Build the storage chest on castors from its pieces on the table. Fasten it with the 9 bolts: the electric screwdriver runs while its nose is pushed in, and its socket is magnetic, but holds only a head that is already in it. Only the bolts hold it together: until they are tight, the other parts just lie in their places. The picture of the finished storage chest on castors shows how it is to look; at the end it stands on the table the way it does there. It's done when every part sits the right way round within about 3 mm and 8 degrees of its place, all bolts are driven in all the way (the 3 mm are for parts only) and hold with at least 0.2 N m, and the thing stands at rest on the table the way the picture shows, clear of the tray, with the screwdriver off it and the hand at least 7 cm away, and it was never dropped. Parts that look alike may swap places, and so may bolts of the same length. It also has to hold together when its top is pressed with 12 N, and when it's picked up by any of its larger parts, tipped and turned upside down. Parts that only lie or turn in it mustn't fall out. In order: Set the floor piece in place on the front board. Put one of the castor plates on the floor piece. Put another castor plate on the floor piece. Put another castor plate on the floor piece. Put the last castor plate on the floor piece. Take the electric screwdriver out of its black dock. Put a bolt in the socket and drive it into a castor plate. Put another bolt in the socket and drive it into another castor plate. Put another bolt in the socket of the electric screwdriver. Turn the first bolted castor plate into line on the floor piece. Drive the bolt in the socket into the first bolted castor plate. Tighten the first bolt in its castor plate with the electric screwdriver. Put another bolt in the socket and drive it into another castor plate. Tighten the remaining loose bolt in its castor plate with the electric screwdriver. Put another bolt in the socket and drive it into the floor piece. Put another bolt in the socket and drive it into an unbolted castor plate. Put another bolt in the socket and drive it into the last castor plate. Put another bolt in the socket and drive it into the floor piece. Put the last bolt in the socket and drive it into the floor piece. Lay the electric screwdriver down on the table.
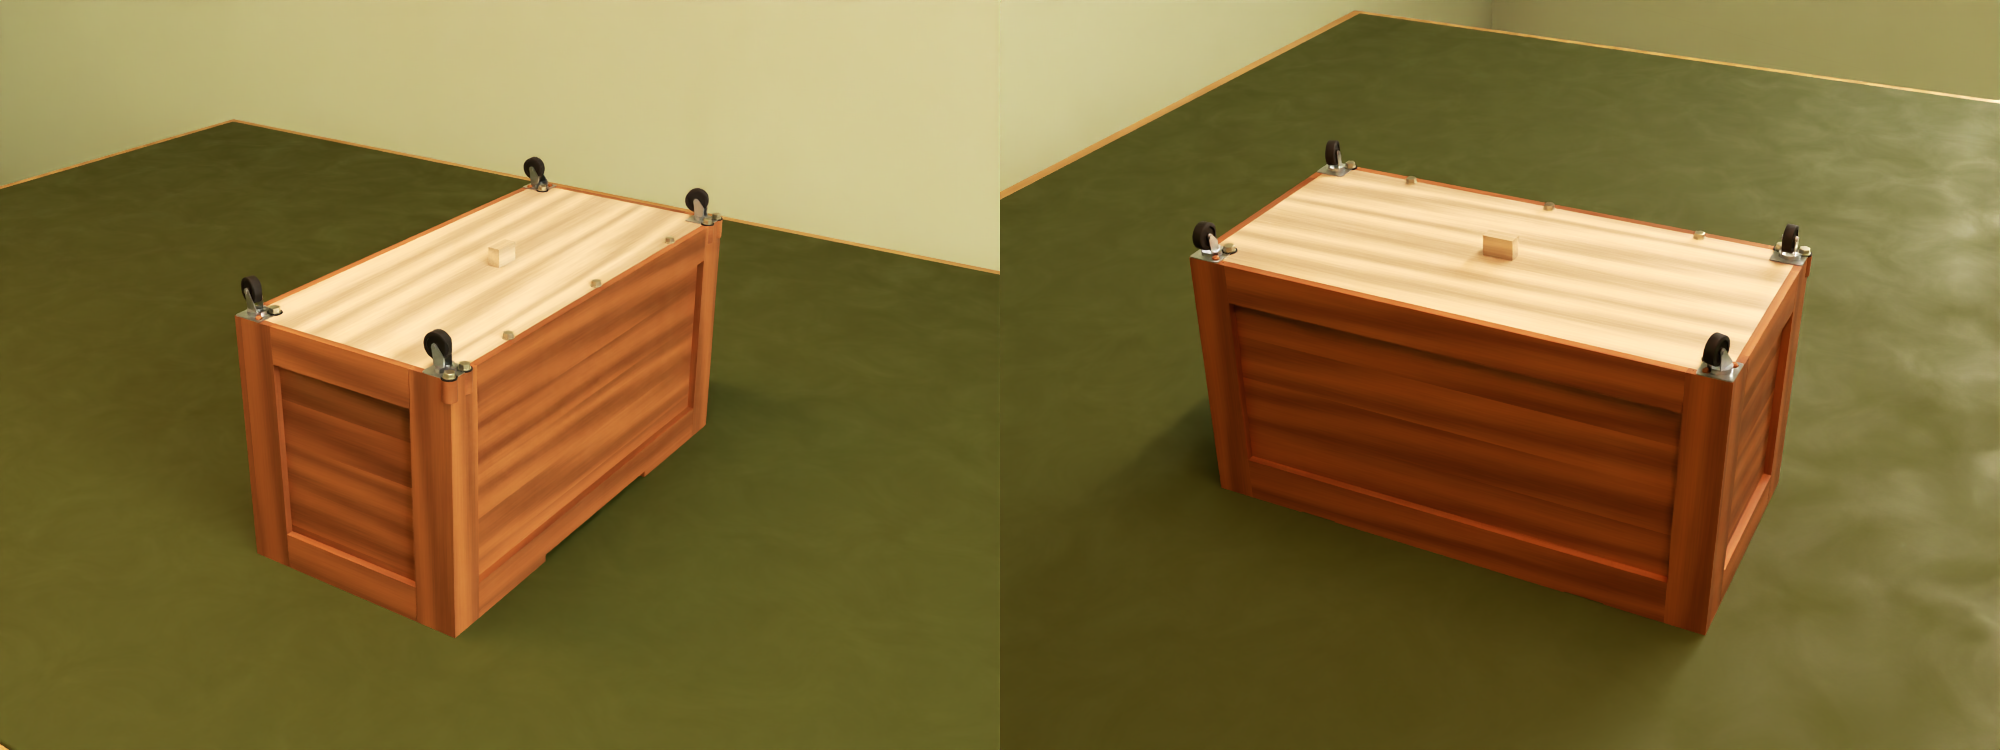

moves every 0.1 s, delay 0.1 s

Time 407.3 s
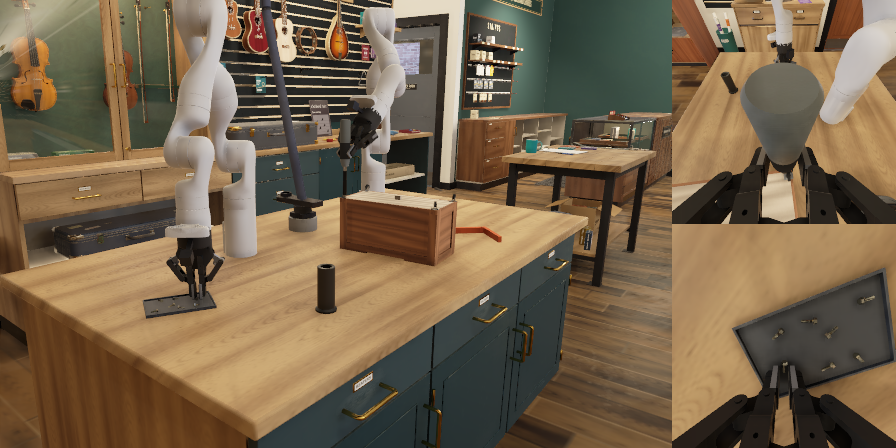C514 R421609534500600501400500495010e423456563 L507539636451564441423500564030e536436743

hold
hold
hold
hold
R500501500500500500496
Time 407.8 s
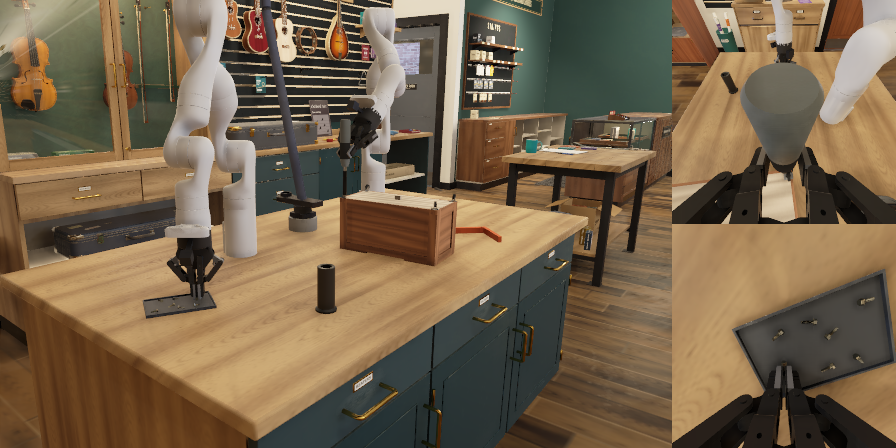C514 R421609534500600501400500495003e423456563 L506539636451564441423500564030e536436743

hold
hold
hold
hold
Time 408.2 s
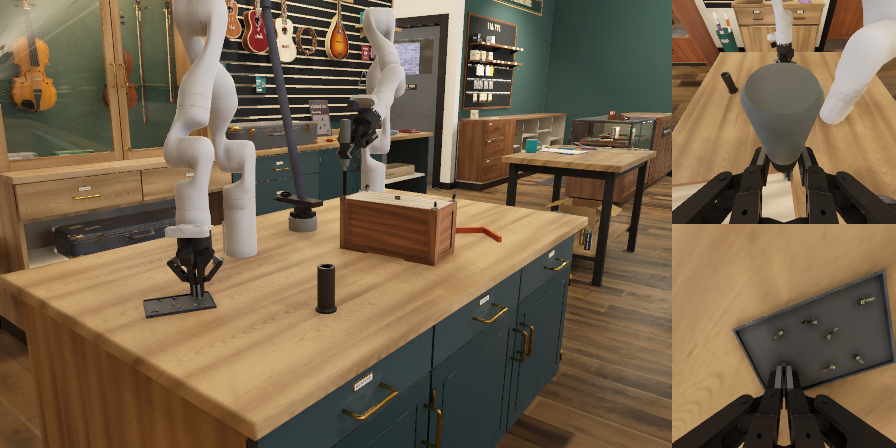C514 R421609534500600501400500495002e423456563 L506539636451564441423500564030e536436743

hold
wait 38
L500501500
L500503499
L500504499
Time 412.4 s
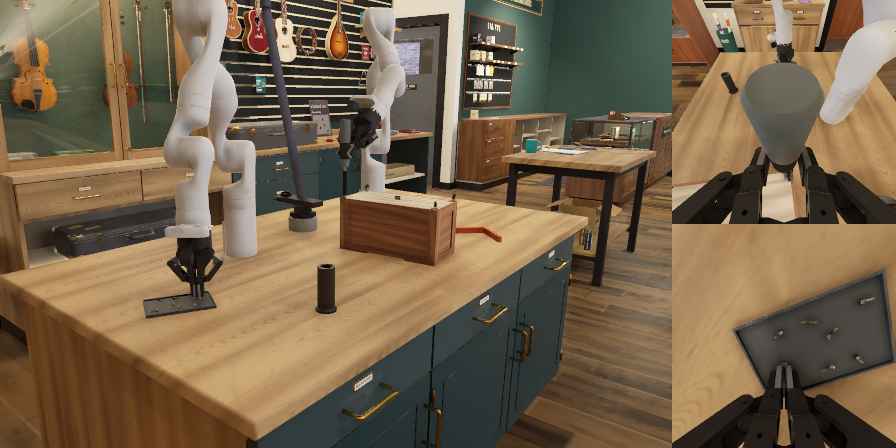C514 R421609534500600501400500495002e423456563 L506540636451565441423500564030e536437742

hold
L500501500
hold
hold
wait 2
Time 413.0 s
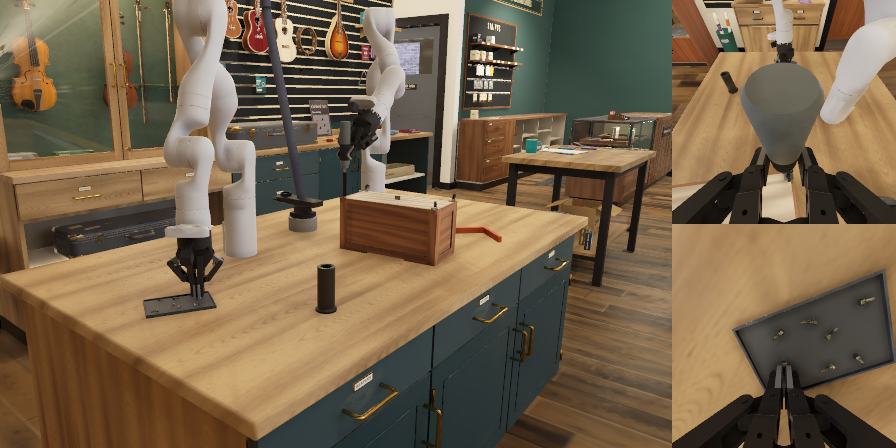C514 R421609534500600501400500495002e423456563 L506540636451564441423500564030e536437742

hold
hold
hold
hold
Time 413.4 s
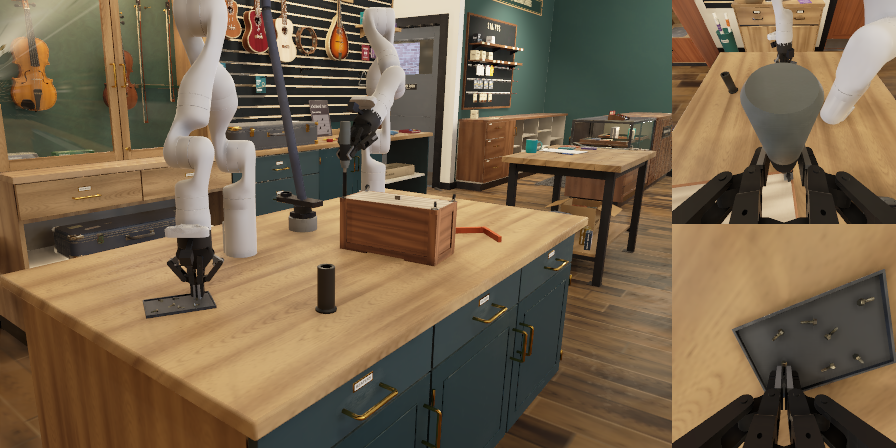C514 R421609534500600501400500495002e423456563 L506540636451564441423500564030e536437742

hold
hold
hold
hold
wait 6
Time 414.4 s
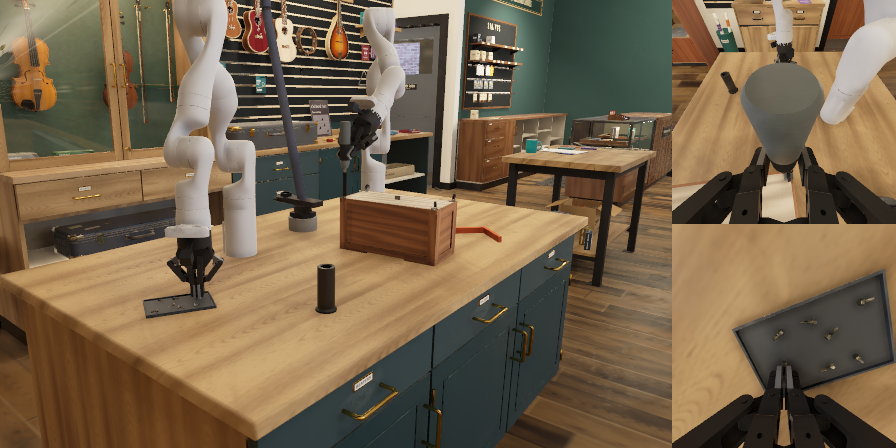C514 R421609534500600501400500495002e423456563 L506540636451564441423500564030e536437742

hold
hold
hold
hold
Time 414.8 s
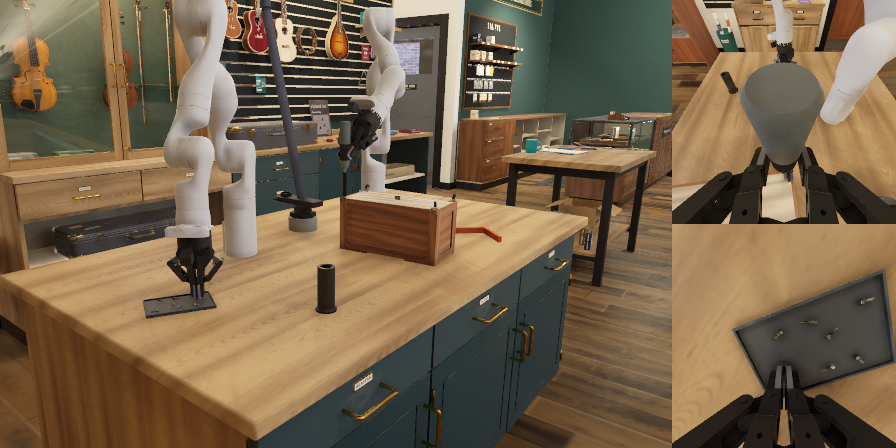C514 R421609534500600501400500495002e423456563 L506540636451564441423500564030e536437742

L501501501
hold
L502501501
hold
L501501501
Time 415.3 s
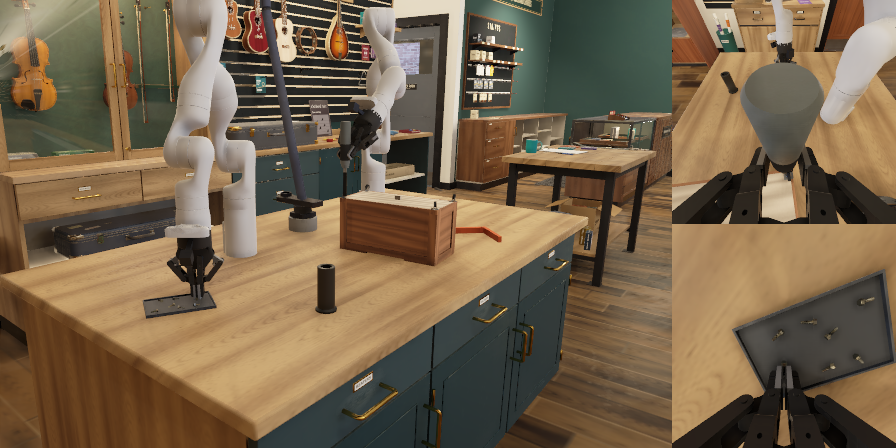C514 R421609534500600501400500495002e423456563 L507540636451564441423500564030e536437742

hold
hold
hold
hold
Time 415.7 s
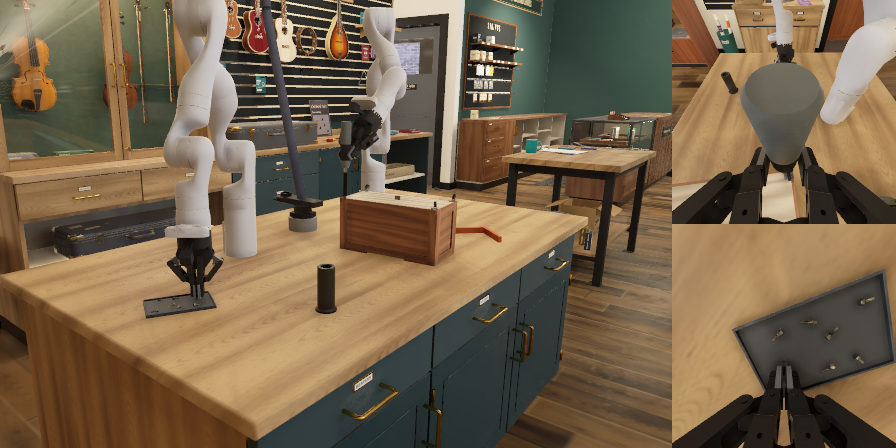C514 R421609534500600501400500495002e423456563 L507540636451564441423500564030e536437742

hold
hold
hold
hold
hold
